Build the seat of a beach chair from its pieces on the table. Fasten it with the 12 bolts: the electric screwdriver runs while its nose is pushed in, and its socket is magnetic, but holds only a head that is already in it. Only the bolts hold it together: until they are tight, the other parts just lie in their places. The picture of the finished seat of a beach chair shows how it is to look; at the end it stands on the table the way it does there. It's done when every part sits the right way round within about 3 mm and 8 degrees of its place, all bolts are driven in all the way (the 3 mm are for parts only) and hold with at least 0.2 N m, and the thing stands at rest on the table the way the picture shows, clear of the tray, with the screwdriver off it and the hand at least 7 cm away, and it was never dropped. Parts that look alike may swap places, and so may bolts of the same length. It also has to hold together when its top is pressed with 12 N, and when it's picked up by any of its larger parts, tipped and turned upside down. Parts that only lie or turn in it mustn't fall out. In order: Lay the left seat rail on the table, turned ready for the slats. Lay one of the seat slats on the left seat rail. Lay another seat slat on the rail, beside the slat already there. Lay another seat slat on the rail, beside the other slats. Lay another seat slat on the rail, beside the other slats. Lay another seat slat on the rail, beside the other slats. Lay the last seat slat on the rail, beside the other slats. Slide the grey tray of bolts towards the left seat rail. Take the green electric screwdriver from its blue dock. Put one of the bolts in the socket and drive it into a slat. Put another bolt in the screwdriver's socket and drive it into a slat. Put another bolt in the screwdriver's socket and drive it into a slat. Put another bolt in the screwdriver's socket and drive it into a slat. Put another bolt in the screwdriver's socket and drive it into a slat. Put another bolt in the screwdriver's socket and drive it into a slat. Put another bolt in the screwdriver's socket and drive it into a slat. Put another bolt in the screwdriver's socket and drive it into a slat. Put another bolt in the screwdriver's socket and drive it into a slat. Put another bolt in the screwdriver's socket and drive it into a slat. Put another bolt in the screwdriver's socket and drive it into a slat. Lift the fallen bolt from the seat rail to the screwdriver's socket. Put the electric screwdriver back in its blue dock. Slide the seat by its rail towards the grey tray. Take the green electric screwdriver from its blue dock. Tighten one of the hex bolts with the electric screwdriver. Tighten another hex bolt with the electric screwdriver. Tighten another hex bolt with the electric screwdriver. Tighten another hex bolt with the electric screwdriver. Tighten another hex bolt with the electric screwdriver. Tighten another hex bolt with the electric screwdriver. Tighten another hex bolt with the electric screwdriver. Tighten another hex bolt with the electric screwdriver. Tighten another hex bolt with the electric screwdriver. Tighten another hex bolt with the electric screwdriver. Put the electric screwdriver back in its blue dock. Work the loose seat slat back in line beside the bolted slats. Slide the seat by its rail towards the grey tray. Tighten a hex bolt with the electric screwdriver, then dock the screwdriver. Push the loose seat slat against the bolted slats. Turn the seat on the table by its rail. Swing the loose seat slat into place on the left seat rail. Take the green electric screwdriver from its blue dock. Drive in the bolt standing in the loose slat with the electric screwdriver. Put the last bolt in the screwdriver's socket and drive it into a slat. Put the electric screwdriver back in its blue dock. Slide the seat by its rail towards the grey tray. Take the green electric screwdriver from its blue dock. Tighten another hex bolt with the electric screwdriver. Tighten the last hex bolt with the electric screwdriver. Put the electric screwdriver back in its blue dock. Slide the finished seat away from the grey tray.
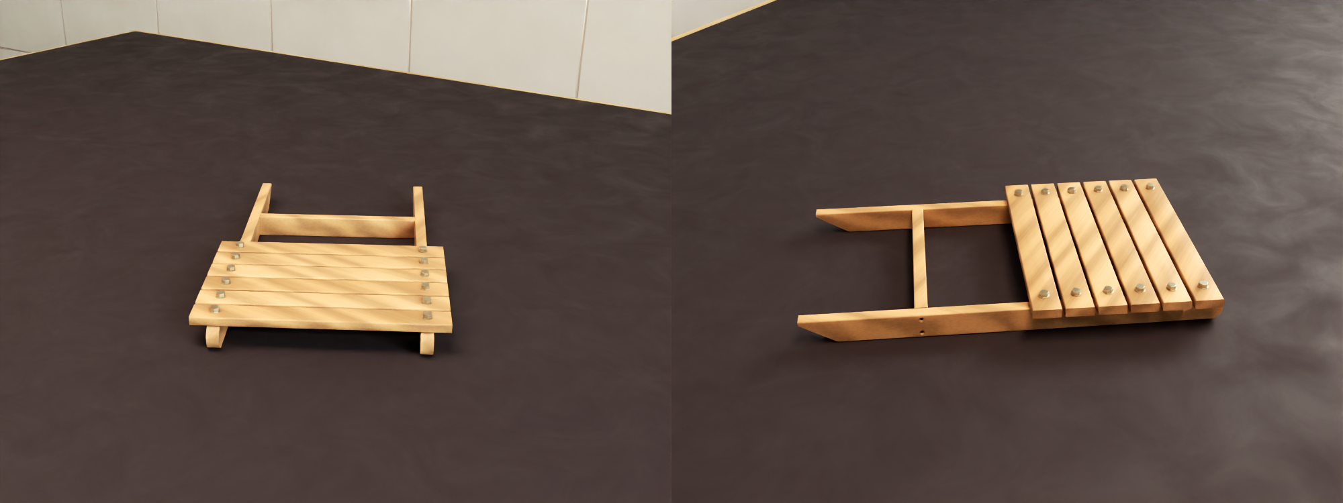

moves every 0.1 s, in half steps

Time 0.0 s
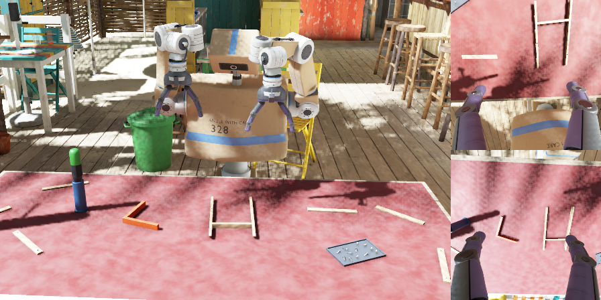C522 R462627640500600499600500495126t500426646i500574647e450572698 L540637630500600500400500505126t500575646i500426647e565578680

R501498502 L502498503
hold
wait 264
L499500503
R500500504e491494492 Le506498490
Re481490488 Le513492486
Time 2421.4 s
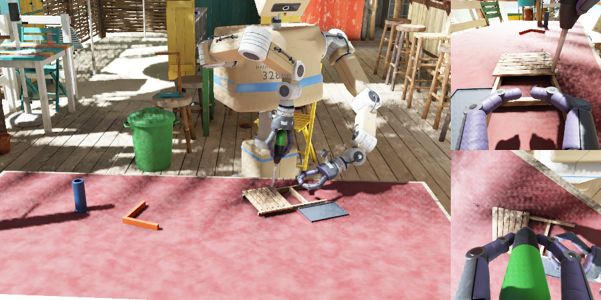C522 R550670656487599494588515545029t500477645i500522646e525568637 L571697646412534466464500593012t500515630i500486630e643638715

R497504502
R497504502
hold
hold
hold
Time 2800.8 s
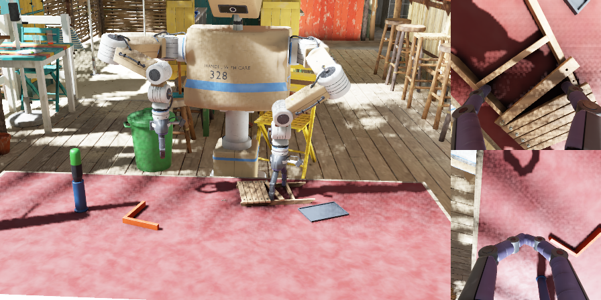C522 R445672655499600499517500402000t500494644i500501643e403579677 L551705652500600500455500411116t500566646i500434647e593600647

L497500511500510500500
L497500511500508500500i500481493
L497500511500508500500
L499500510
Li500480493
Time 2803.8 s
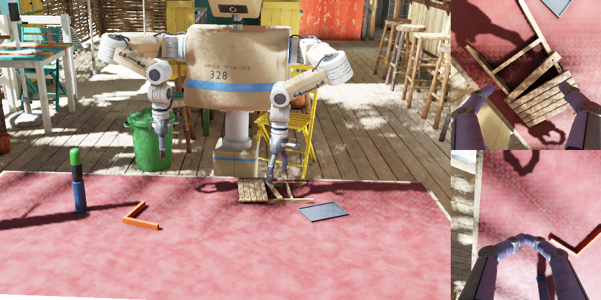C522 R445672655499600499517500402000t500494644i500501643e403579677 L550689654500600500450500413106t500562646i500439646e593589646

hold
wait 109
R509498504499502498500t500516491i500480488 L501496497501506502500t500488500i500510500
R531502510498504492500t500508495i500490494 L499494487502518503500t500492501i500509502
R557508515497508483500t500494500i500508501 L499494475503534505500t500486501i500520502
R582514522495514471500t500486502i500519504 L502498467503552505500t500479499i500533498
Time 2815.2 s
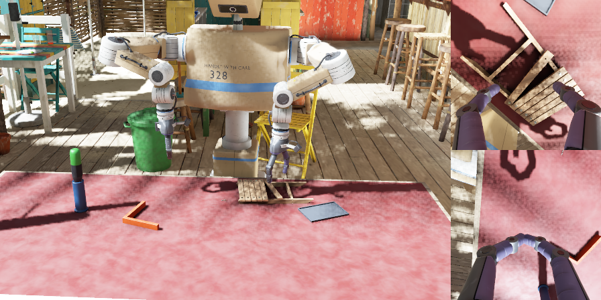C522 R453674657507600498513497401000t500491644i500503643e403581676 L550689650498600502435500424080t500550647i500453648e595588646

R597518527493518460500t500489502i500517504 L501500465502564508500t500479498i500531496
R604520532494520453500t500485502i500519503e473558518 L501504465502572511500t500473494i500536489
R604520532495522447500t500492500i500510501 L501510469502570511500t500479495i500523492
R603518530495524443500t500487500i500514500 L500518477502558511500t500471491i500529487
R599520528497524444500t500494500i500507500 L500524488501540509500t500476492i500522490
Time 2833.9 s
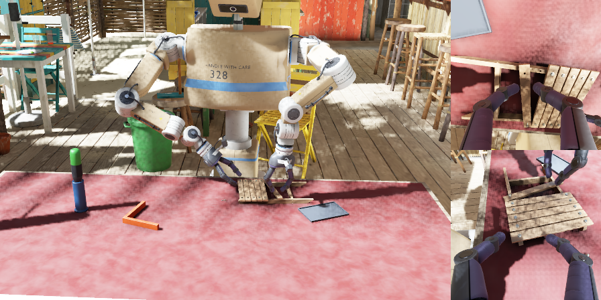C522 R512701668574565482476499403065t500459646i500540647e409632689 L550699641491599507403493477021t500520646i500482646e596592646

R500522500t500519496i500473494 L501524502i500499500
R500512500t500529492i500459486 L499524503
Rt500497501i500506501 L499520503e499526503
Rt500487503 L499510503
Rt500479504i500527507
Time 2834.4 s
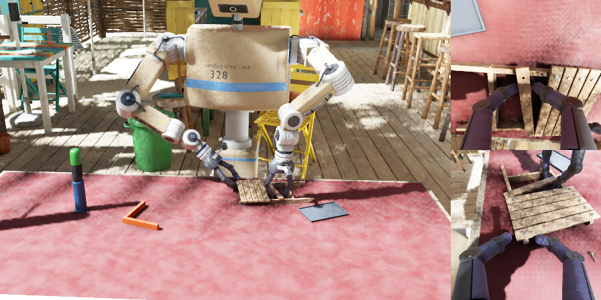C522 R512703668574565481476499403037t500469645i500523644e410633690 L550704642491599507403493477022t500520646i500481646e595598647

Rt500492501i500519503
Rt500499500i500507501
Rt500502500i500501500
R499498503t500502500 Lt500497499i500503499
Lt500492497i500511496
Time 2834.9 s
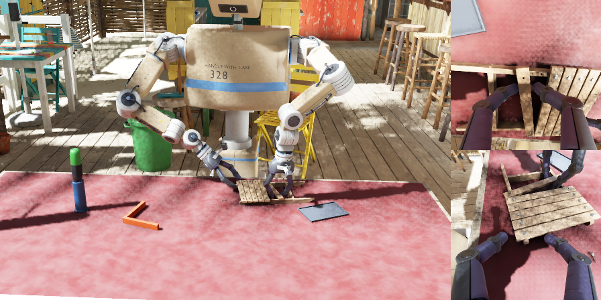C522 R512704668574565481476499403059t500462646i500538647e410633690 L549704642491599507403493477020t500518646i500482646e595598647

Lt500486495i500520492
Ri500499500 Lt500484493i500523489
Lt500489496i500516494
hold
Lt500483492i500525488
Lt500477488i500533481
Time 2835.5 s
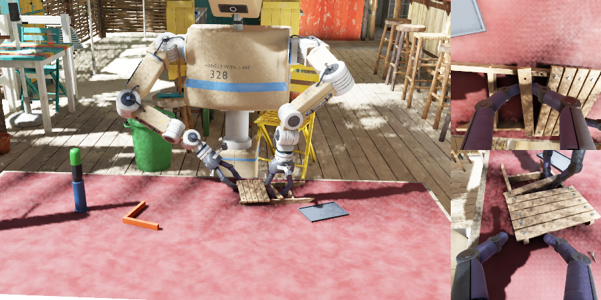C522 R512704668574565482476499403058t500463646i500537647e410633690 L549704642491599507403493477013t500515645i500486645e595598647

Lt500476488i500534481
Li500534480
Lt500483492i500525485
Lt500483491
hold
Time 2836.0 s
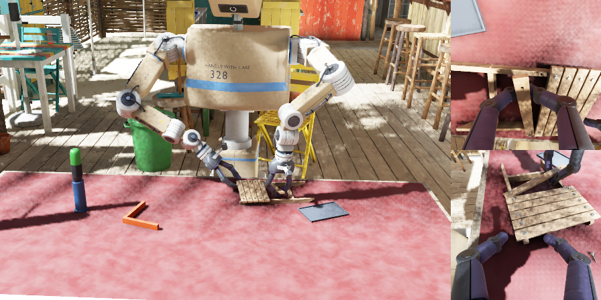C522 R512704668574565481476499403058t500463646i500537647e410633690 L550704642491599507403493477000t500506642i500496642e595598647

Lt500482490i500526483
hold
hold
Lt500481490i500527483
hold
hold
Lt500481489i500528482
hold
Lt500480489
hold
Li500529481
Lt500480488
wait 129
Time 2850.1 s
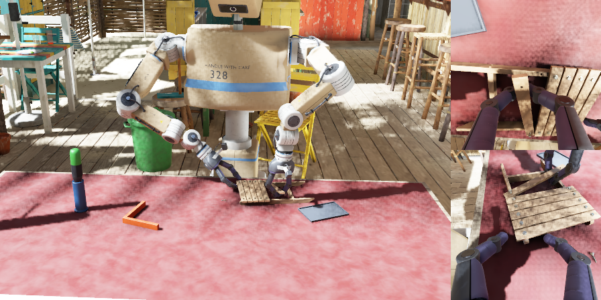C522 R512704668574565481476499403058t500463646i500537647e410633690 L549704642491599507403493477000t500505643i500495643e595598647

hold
hold
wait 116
R501498497
R501498502
hold
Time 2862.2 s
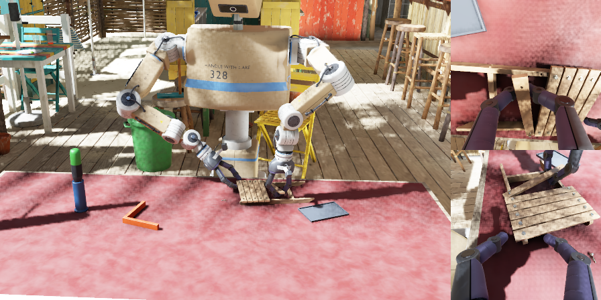C522 R512704667574565482476499403058t500463646i500537647e410633689 L549704642491599507403493477000t500505643i500495643e595598647

hold
hold
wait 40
R501498497
R500496493
R499496491
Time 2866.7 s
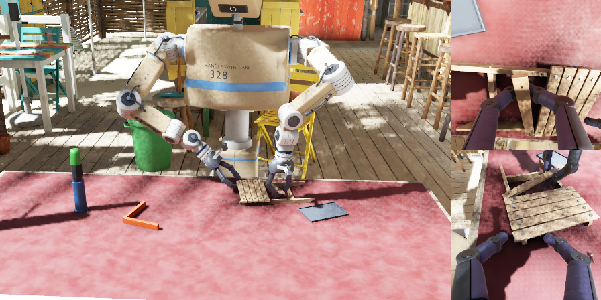C522 R512703666574565481476499403058t500463646i500537647e411633689 L549704642491599507403493477000t500505643i500495643e595598647

R500498493
R501498495
hold
R500496500
R500498500
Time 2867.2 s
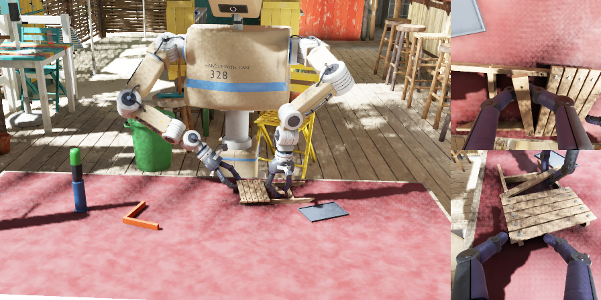C522 R512703665574565481476499403058t500463646i500537647e411633689 L549704642491599507403493477000t500505643i500495643e595598647

hold
hold
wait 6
L497494502500502500500
L494490501497506499500
L491488501497508499500
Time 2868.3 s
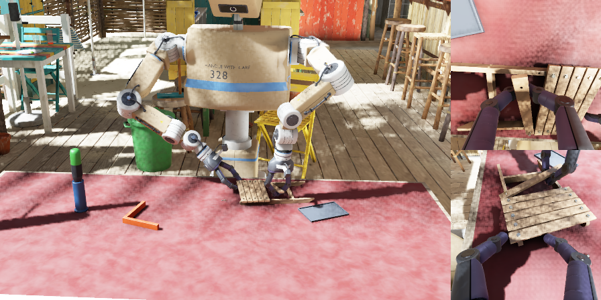C522 R512704665574565481476499403058t500463646i500537647e411633689 L549703641492599506402493479000t500505643i500495643e595597647

L491490501497508499500
L489490502497508499500
L490490503496510500500
L492490502496510500500
L494490501497508499500
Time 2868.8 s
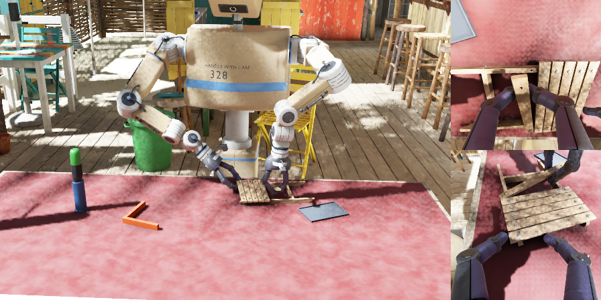C522 R512704665574565481476499403058t500463646i500537647e411633689 L546701641492600504401493487000t500505643i500495643e592596646

L494490501497508499500
L492490502497508499500
L490492503497510499500
L489496502499510498500
L489498502500510500500
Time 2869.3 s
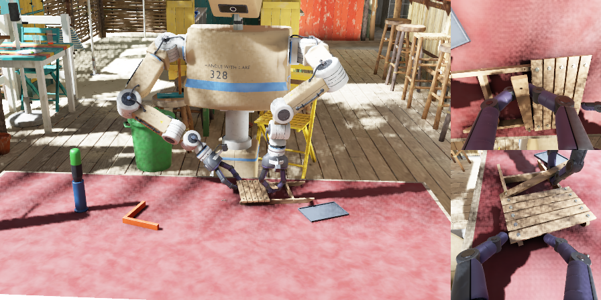C522 R512704665574565481476499403058t500463646i500537647e411633689 L544700641494600503400494496000t500505643i500495643e589594646

L488496500500512500500
L488496500500512500500
L488496500500512500500
L489498502498512501500
L489498502498512501500
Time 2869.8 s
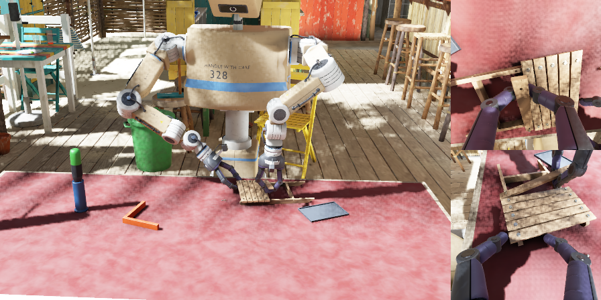C522 R512704665574565481476499403058t500463646i500537647e411633689 L541700641494600504400493507000t500505643i500495643e586594646

L489498502500512500500
L489498502500510500500
L492498502500510500500
L492500502500508500500
L494502501502508499500
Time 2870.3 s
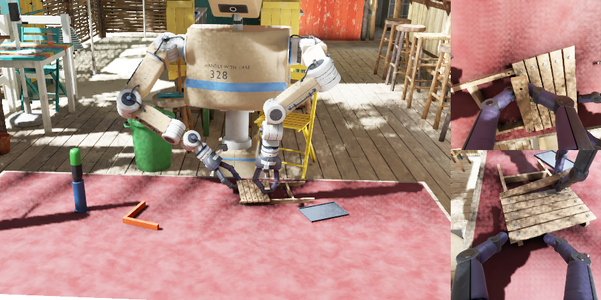C522 R512704665574565481476499403058t500463646i500537647e411633689 L539700641494600504401494515000t500505643i500495643e583594645

L494502501503508501500
L494502501501508502500
L495502503500508500500
L496500505
hold
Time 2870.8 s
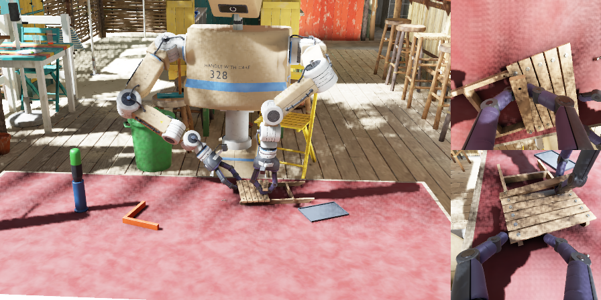C522 R512704665574565481476499403058t500463646i500537647e411633689 L537702641495600506403494521000t500505643i500495643e581595646

L501498502500500500500
L501498502
hold
hold
hold
hold
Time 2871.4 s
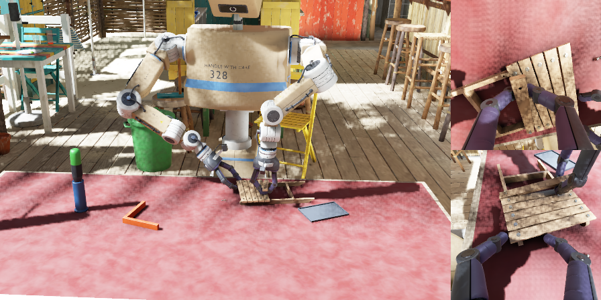C522 R512704665574565481476499403058t500463646i500537647e411633689 L537702641495600506403494521000t500505643i500495643e580595646

hold
hold
hold
hold
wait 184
L499498503500502500500
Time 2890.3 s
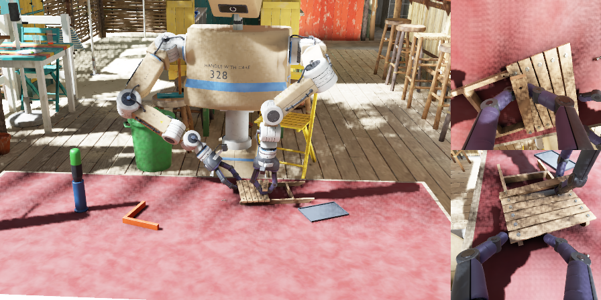C522 R512704665574565481476499403058t500463646i500537647e411633689 L537702641495600506403494521000t500505643i500495643e580595646

L497496502500504500500
L492496502500508500500
L492498502500510500500
L492498502500508500500
L493498504500508500500
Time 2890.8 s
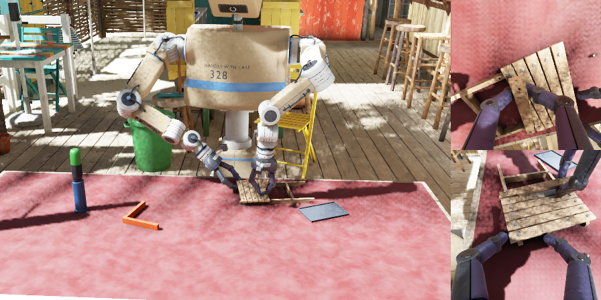C522 R512704665574565481476499403058t500463646i500537647e411633689 L535702641495600507404494528000t500505643i500495643e578595646

L491496505500508500500
L491496505500508500500
L491496505500508500500
L493496504500510500500
L495496503498508501500
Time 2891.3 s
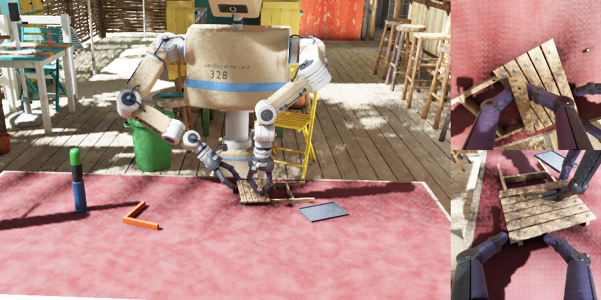C522 R512704665574565481476499403058t500463646i500537647e411633689 L533701642496600507407494535000t500505643i500495643e575594646

hold
L499498503
hold
hold
hold
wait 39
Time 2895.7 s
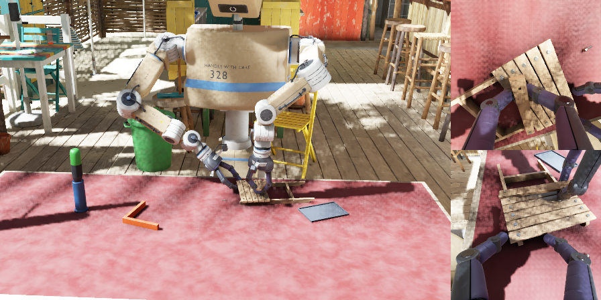C522 R512704665574565481476499403058t500463646i500537647e411633689 L532701642496600507407494536000t500505643i500495643e575594646

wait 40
L499498503500502500500
L496498505500506500500
L493498504500508500500
L493496504500510500500
L493496504500510500500
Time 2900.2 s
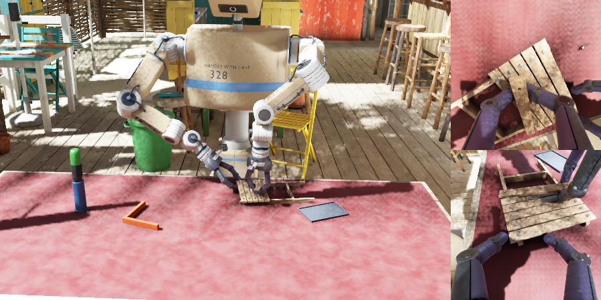C522 R512704665574565481476499403058t500463646i500537647e411633689 L531701642496600507409494541000t500505643i500495643e573594646

L492498507500508500500
L492498507500508500500
L494498506500508500500
L495498503500508500500
L494498506500510500500
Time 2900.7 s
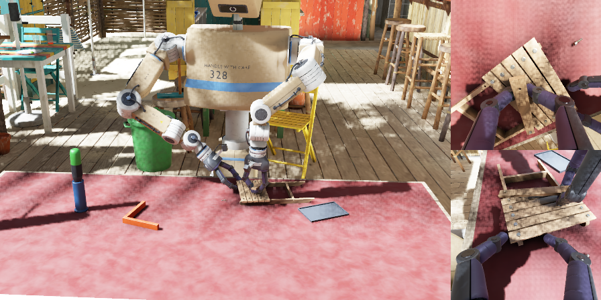C522 R512704665574565481476499403058t500463646i500537647e411633689 L529701643497600508412494548000t500505643i500495643e571594647

L492496507498510501500
L492496507498508501500
L496496505500506500500
hold
hold
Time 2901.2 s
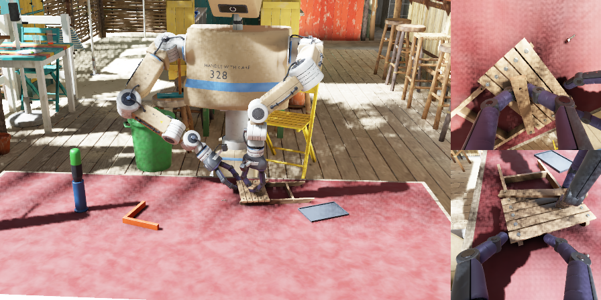C522 R512704665574565481476499403058t500463646i500537647e411633689 L527701644497600508416494553000t500505643i500495643e569594647

hold
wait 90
L499498503500502500500
L496498505500506500500
L494496506500508500500
L494496506498508501500
